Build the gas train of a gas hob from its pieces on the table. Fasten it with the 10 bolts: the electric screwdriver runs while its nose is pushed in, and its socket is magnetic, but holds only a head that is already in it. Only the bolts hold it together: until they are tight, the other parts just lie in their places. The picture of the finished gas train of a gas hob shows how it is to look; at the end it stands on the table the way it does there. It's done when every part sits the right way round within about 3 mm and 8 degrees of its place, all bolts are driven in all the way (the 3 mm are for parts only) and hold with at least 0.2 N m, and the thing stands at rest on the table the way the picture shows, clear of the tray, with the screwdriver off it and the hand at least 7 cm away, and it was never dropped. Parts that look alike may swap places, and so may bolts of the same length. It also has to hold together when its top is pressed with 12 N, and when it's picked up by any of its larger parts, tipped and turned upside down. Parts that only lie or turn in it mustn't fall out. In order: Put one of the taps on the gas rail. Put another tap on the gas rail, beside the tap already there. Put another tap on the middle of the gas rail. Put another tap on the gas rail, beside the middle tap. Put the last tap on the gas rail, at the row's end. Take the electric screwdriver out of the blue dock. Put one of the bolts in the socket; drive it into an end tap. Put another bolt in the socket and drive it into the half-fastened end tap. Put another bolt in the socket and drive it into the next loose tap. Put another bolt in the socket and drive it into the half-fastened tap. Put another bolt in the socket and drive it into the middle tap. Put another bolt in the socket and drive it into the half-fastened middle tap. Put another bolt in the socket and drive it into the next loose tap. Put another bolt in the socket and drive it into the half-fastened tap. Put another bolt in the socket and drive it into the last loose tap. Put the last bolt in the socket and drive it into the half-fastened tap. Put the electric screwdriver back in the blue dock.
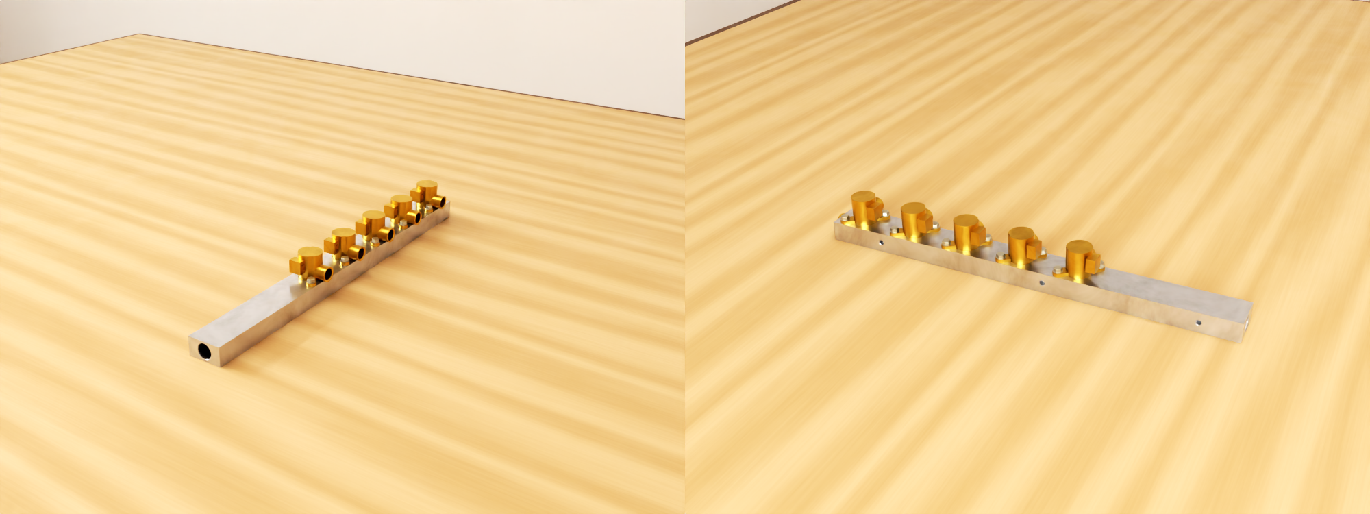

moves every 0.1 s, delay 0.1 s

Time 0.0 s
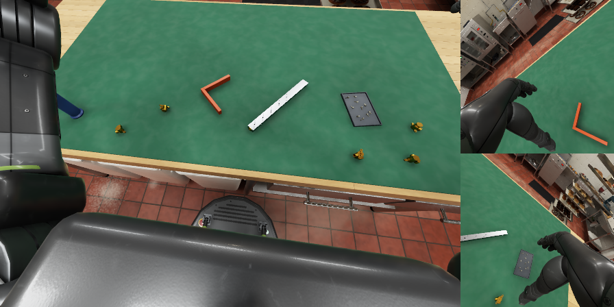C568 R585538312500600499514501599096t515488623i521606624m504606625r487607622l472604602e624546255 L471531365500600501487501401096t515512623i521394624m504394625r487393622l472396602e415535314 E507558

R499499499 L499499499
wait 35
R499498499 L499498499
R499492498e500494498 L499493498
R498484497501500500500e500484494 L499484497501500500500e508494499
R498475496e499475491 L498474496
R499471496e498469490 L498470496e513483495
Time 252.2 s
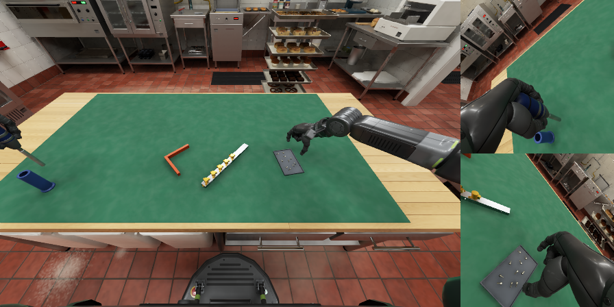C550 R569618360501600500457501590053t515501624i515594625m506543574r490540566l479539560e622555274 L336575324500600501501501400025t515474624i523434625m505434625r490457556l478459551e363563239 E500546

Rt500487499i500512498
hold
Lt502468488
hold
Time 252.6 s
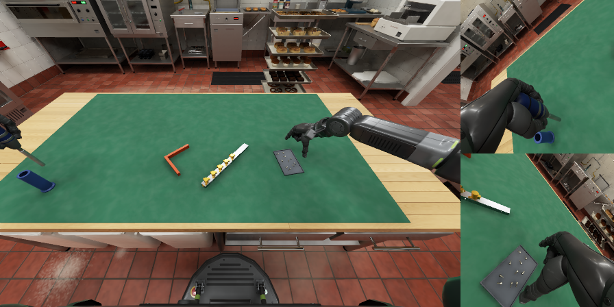C550 R569618360501600500457501590070t515489623i515604624m506543574r490540566l479539560e622555274 L336575324500600501501501400025t515474624i523434625m505434625r490457556l478459551e363563239 E500546

hold
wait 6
Li498517494
hold
Rt500507501i500497501
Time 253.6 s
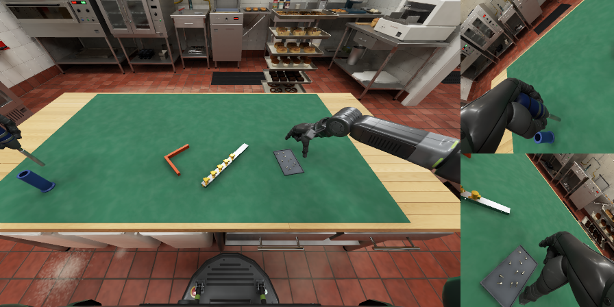C550 R569618360501600500457501590070t515488623i515604624m506543574r490540566l479539560e622555274 L336575324500600501501501400025t515474624i524434625m505434625r490457556l478459551e363563239 E500546

R500501500500501500500t500513501i500491501
R500503501501502500500t500514500i500488501
R498507503501504500500t500512495
R497510504501506501500t500511489i500496498
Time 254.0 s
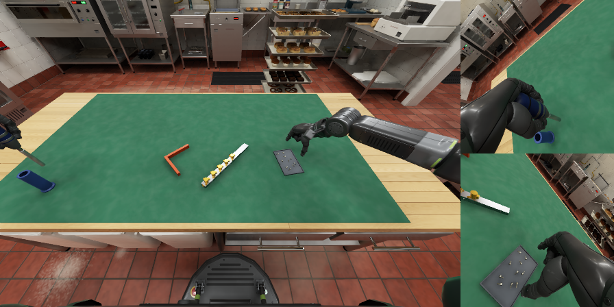C550 R569619360501600500459500591051t515502624i515592627m506543574r490540566l479539560e621555274 L336575324500600501501501400025t515474624i524434625m505434625r490457556l478459551e363563239 E500546

R495512505502508501500t501512484i500494490
R495513505503509501500t501509487i500490484
R494515506503509501500t501511492i501489484
R495516506502510501500t501510497i502490490 Li497517494
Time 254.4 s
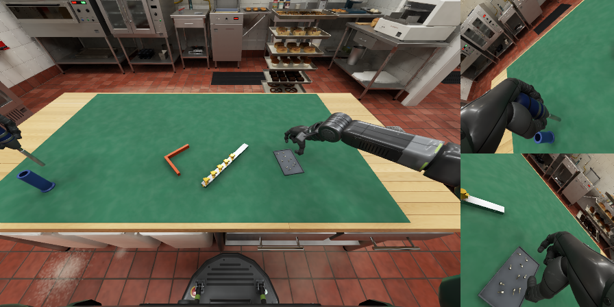C550 R567624362500600502468498595033t516515609i515583617m506543574r490540566l479539560e620557276 L336575324500600501501501400025t515474624i524434625m505434625r490457556l478459551e363563239 E500546

R495515507502510500500t501511499i502490497
R495515506503510500500t501509500i501490499
R494515506503509501500i501488500 Lm501516493
R495515506503510501500i501490500
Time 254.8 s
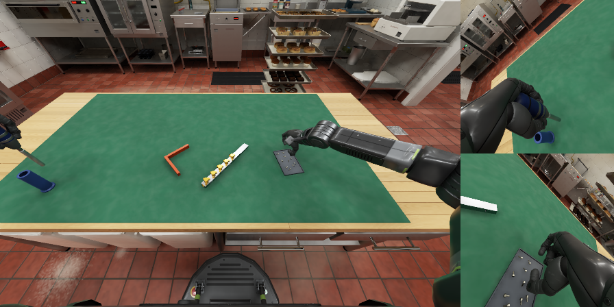C550 R564631366500600506483494598013t517528607i517568608m506543574r490540566l479539560e616563280 L336575324500600501501501400025t515474624i523434625m505434625r490457556l478459551e363563239 E500546

R495515506503510501500t500504500i501495500
R495515506502509500500t500501500
R495513505502508500500t500500498i501494497m500500499r500500499l500500499
R497510504502507500500t501507495i502487494m500500497r500500497l500500497
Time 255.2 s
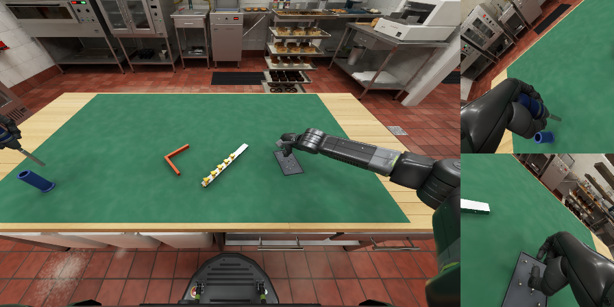C550 R561637369500600509496491600005t518532607i518561608m506543574r490540566l479539560e612568282 L336575324500600501501501400026t514474624i523434625m507434625r490457556l478459551e363563239 E500546

R499508502502505500500t501514492i503483491l501500497
R500505502501503500500t502515493m500500497r500500497l501501497e496501504
Rt499497503i498510505m500500502r500500502l500500502 Lt504467487
Rr500500502l500500502
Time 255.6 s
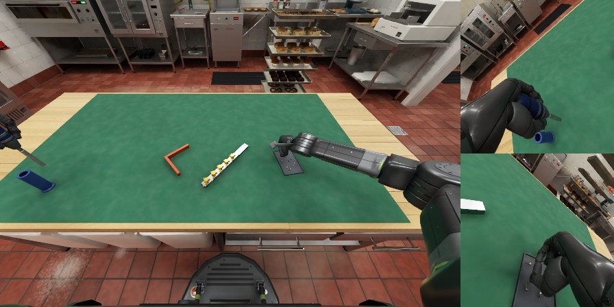C549 R564641375501599510501490599000t518539603i520551603m507543571r490540563l479539556e614570289 L340575328500600501501501400026t514474624i523434625m507434625r490457556l478459551e368563242 E500546

Rt499495503
Rt500497502m500500502r500500501l500500501 Lt505468488
Rl500500501
hold
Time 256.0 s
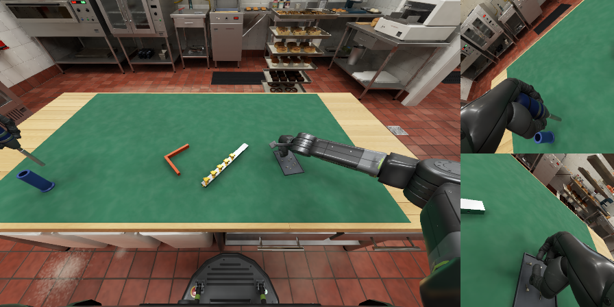C549 R564641375501599510501490599002t518535606i518560608m507543574r490540565l479539559e614570289 L340575328500600501501501400026t514474624i523434625m507434625r490457556l478459551e368563242 E500546

hold
Lt504467487
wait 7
Lt505467487
hold
hold
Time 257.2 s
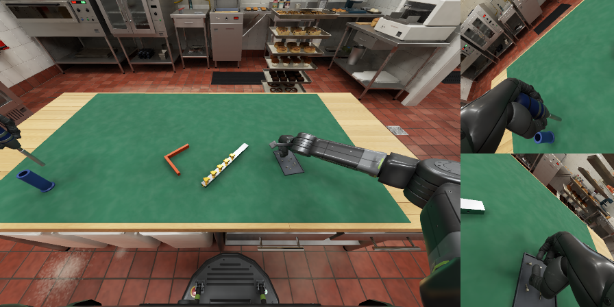C549 R564641375501599510501490599003t518534606i518560608m507543575r490540566l479539559e614570289 L340575328500600501501501400026t515474624i523434625m507434625r490457556l478459551e368563242 E500546

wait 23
R500501500
R499503500
R499504500
R499504500
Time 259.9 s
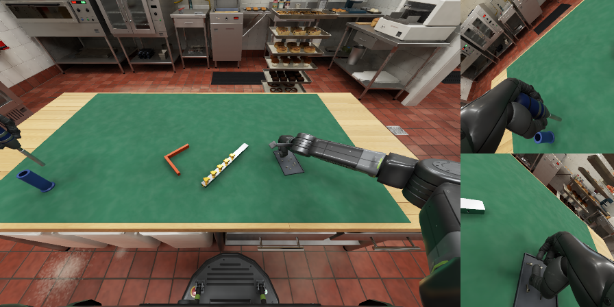C549 R563642375501599510501490599003t518534606i518560608m507543575r490540566l479539559e614571289 L340575328500600501501501400026t515474624i523434625m507434625r490457556l478459551e368563242 E500546

R498505500
R498505500
R499505500
R500505500
